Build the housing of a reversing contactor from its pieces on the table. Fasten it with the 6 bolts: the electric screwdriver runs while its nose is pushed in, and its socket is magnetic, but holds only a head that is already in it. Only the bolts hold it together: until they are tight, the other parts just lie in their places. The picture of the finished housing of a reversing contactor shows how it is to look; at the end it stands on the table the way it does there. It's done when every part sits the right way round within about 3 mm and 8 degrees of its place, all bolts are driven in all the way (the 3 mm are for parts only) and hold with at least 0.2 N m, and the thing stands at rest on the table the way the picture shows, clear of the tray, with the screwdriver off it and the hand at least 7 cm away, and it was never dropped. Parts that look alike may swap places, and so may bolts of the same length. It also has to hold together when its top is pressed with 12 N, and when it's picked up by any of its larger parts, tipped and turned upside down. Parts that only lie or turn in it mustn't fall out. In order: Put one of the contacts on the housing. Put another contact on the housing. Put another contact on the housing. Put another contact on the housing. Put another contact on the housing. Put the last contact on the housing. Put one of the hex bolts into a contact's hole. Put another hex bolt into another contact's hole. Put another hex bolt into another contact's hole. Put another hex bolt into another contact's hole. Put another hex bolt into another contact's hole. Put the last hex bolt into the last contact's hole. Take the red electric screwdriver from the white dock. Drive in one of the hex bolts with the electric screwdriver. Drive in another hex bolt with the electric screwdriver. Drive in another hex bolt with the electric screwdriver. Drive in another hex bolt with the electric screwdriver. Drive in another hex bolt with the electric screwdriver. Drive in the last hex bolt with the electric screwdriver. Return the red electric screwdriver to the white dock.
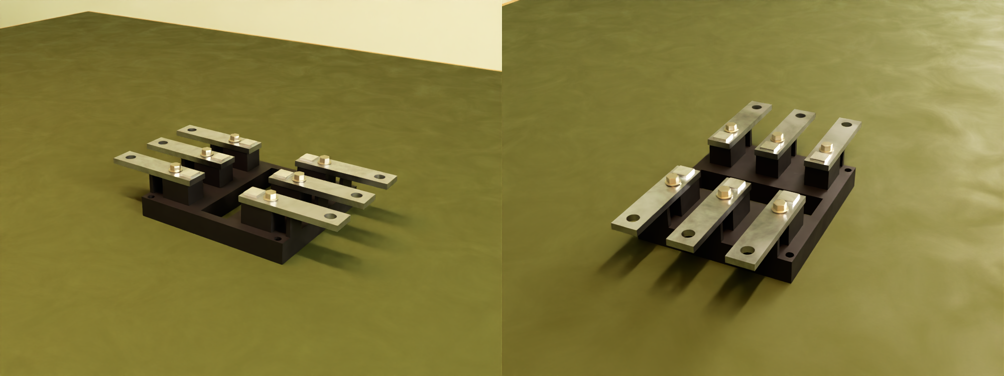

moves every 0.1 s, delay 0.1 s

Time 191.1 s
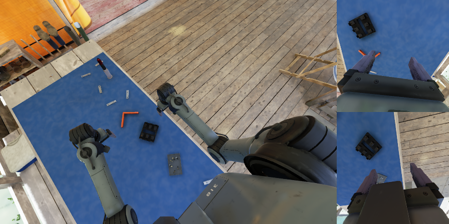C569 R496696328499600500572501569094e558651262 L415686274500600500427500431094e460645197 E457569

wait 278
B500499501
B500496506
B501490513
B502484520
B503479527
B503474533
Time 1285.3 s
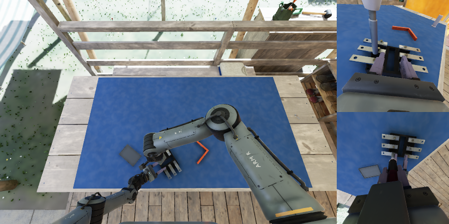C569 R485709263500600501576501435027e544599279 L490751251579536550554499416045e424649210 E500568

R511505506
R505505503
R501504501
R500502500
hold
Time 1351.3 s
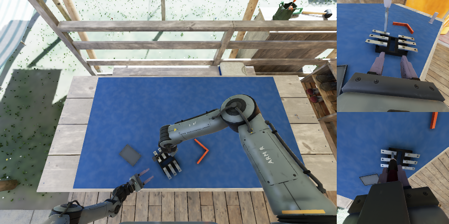C569 R500711272500600501576500435027e554592283 L469747238578538549554499416045e405644205 E500568

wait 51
R500498500
R500497500 L499499500
R500493501500501500500 L497496498
R501488501500502500500 L493490496
R507486500500507500500 L488485494
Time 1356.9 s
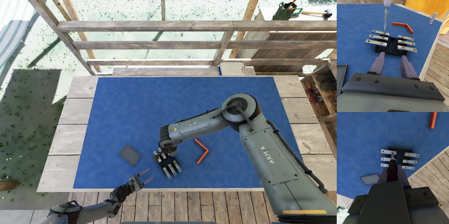C569 R500709272500600501576500435027e554591283 L468745237578538549554499416045e404643205 E500568

R516488498500517500500 L483480491
R525491496500527500500 L481477487
R531494496500533500500 L480477486
R532496495500536500500 L482479488
R534498494500537500500 L485482490
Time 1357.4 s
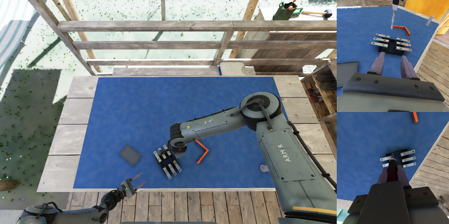C569 R512704270500600501539501408027e568590284 L458734231578539549554499416045e388635206 E500568

R534498494500537500500 L490487493
R533497496500537500500 L495493496
R532497496500537500500 L499497499
R533497496500538500500 L500499500
R533497495500537500500
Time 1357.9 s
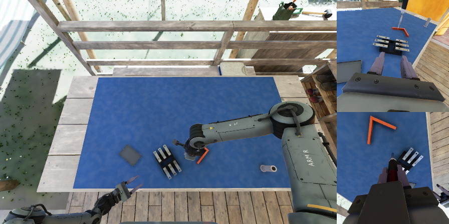C569 R530703266501600501469501405027e590593277 L455729229578538549554499416045e381630206 E500568

R533497495499537500500
R532497496500537500500e533497481
R532497495500537499500
R532497494500537500500
R533497494500538500500
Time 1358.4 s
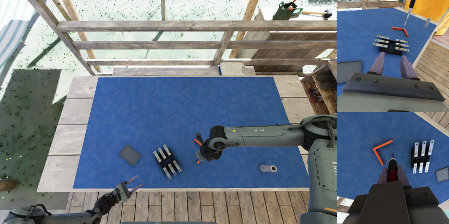C568 R550705269501600500415501447027e610596274 L457733233577538551556499417045e384634208 E500568

R535496495500538500500
R534497495500537500500e529491472
R534497495500537500500
R533495495500537500500
R533495494500537500500
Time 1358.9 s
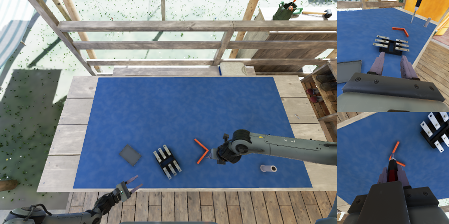C569 R566700259501600499402501520027e626588249 L454729229578538549554499416045e381630206 E500568

R534496495500537500500
R534496496500537500500
R533497496500537499500
R532498496500537499500
R533497496500537500500
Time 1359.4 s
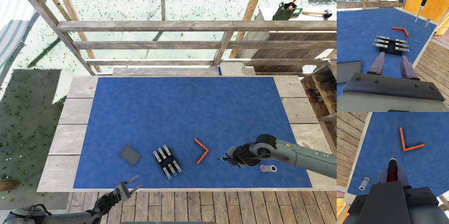C569 R584698256501600499440501580027e637583232 L455729229578538549554499416045e381630206 E500568

R534496496500537500500
R533497495500537500500
R531497495501537500500
R531497493500537500500
R532497493500537500500
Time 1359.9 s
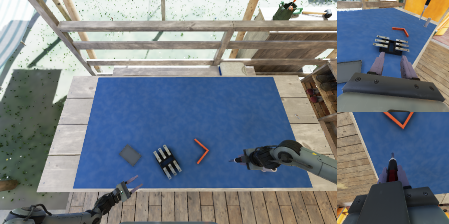C569 R602697253500600499508501600027e642576217 L454729229578538549554499416045e381630206 E500568

R531496493500537500500
R532496493500537500500
R533497495500537500500
R534497496500537499500
R533497496500538499500
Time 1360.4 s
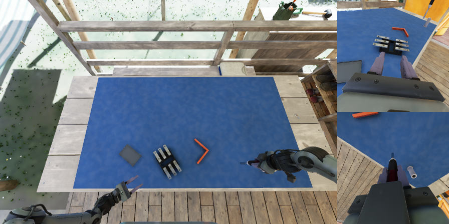C569 R620696250499600500572501570027e644570206 L455729229578538549554499416045e381630206 E500568

R533497494500538500500
R534497494500537500500
R535496494501537500500e500496487
R533494496501537500500 Le500500501
R533494496500536500500e500498491
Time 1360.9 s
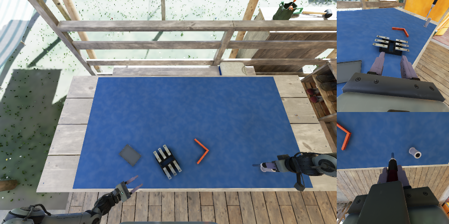C568 R641698256499600501600501507027e647570209 L457733233577538551556499417045e384633208 E500568

R534495497500533500500 Le502499500
R533498495500525500500e500501495
R534500495500515499500 Le502499499
R533502495500507500500e500503502
R534501496
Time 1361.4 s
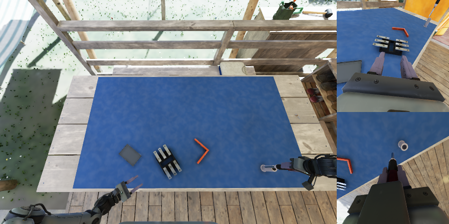C568 R660696253500600501592500461027e647569206 L457732233577538551556499417045e384633209 E500568

R532502495
R529502495500500499500
R522503496
R512501498
R505500499
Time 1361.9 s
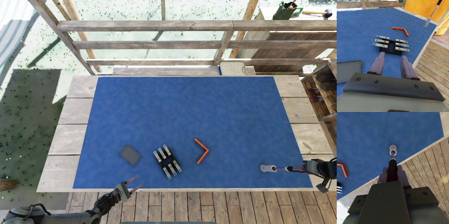C568 R675698251500600501592500460027e647571209 L457732233577538552556499417045e384633209 E500568

hold
hold
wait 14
R500500501
R499503501
R499507500
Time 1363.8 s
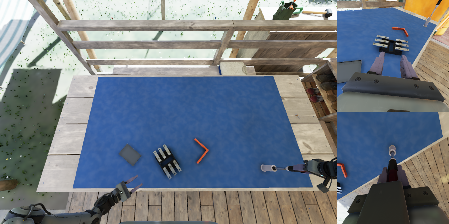C568 R675698251500600501592500460027e647571210 L457732233577538552556499417045e384633209 E500568

R499511500
R499515500
R500517501
R501521501e498511519
R501528499
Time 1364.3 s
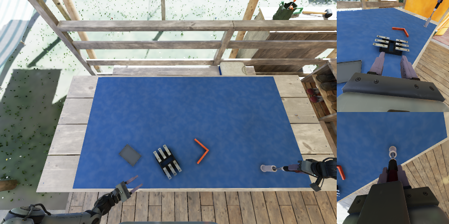C568 R675707251500600501592500460027e647575215 L457732233577538552556499417045e384633209 E500568

R500532499
R499532499
R500526500
R500519500
R500512499
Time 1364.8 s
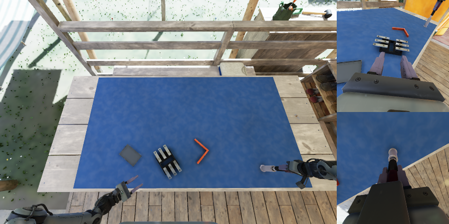C569 R673721241500600501591500458027e641584216 L454730229578538549554500416045e382630206 E500568

R500506500
R500503500
R500501500
hold
hold
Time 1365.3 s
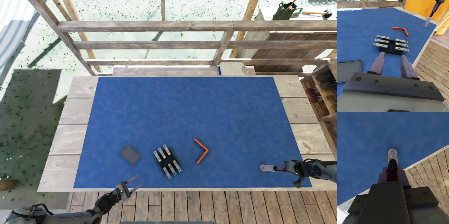C569 R673724241501600501591500458027e640588218 L454730229578538549554499416045e382630206 E500568

hold
R500500500500500501533
hold
R499500500
hold
hold
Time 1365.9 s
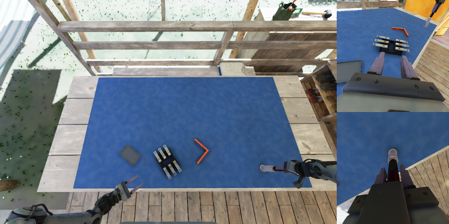C569 R673724241500600501591501458047e639588218 L455730229578538549554499416045e382630206 E500568

hold
hold
R500499500
R500496500
R500488500
R500478500
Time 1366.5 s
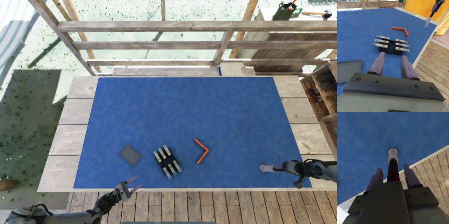C569 R673722240500600501591501458060e640587218 L454730229578538549554499416045e382630206 E500568

R501469499
R500463498
R499463498
R499466499
R499476500
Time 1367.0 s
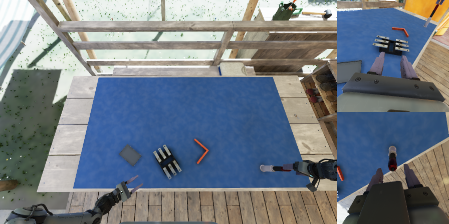C569 R672704240500600501591501458060e644573207 L455730229578538549554499416045e382630206 E500568

R500488501
R499496502
hold
hold
hold
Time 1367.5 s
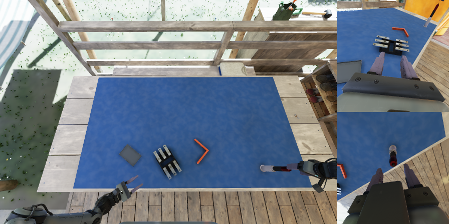C569 R672699240500600501591501458060e644569203 L455730229578538549554499416045e382630206 E500568

hold
hold
hold
hold
hold
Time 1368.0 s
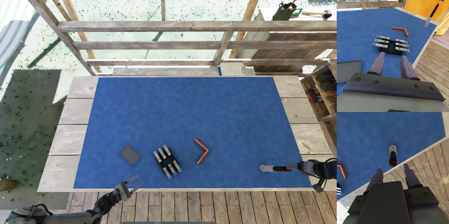C569 R672699240500600501591501458060e644569203 L455730229578538549554499416045e382630206 E500568

done
